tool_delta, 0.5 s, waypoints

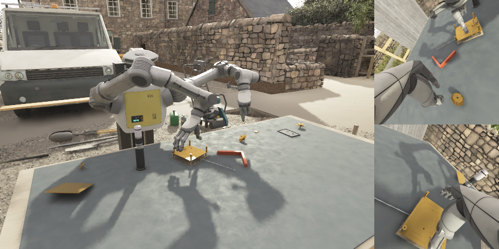R 17 482 1043, 1 100 1, -67 1 -74, 104, tips 6 -32 120, 25 134 120, 6 134 121, -11 134 117. L 315 399 1241, 17 98 10, 17 -13 98, 10, tips 15 -32 135, 18 -70 138, 7 -47 76, -11 -43 67. Base. Camera 549, 0 33 94, 100 1 0

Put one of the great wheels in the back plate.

R489532442500500500500t500500500i500500501m500500500r500500500 L510494546500499500519t497515499i498486497m500500504r500500504
